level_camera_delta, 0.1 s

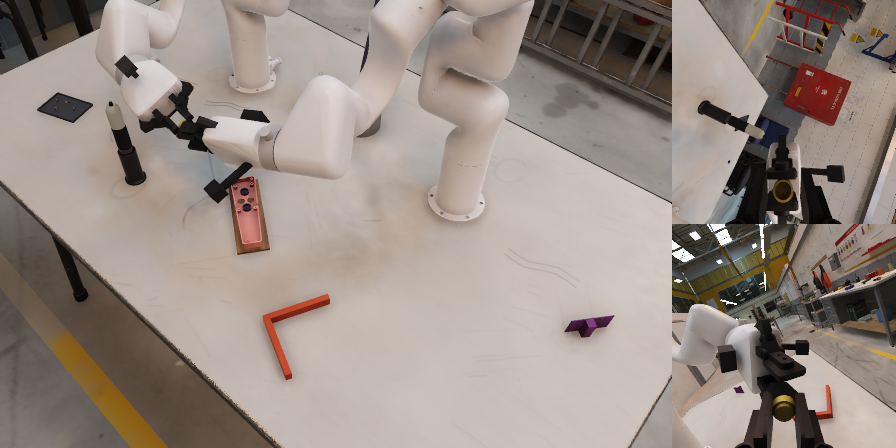R -274 705 851, 62 0 -79, -71 42 -56, 19. L -234 701 802, -89 21 40, -33 -91 -26, 28. Camera 1001, 1 76 65, 100 -1 0

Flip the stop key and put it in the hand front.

R500500500500500500490 L499500501
